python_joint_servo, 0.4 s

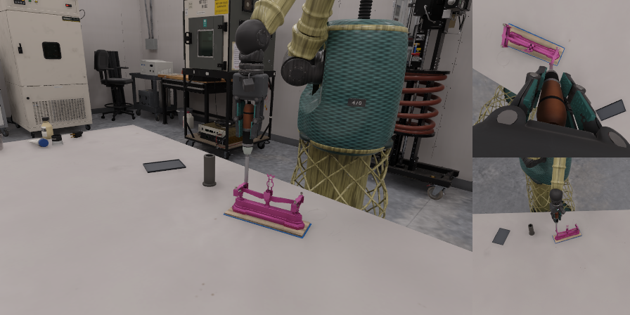R joints 153 -14 -21 126 -144 38 146, 577 -316 236, 0 0 -100, -17 -99 0, 28. Torso joints 605. Camera 1378 -160 429, -92 -22 -32, -24 97 3
arm.servo_j([2.663, -0.240, -0.370, 2.195, -2.517, 0.659, 2.553])
arm.gripper.move(0.028)
torso.move(0.605)

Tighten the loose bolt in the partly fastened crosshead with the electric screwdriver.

arm.servo_j([2.667, -0.245, -0.374, 2.194, -2.517, 0.667, 2.553])
arm.gripper.move(0.000)
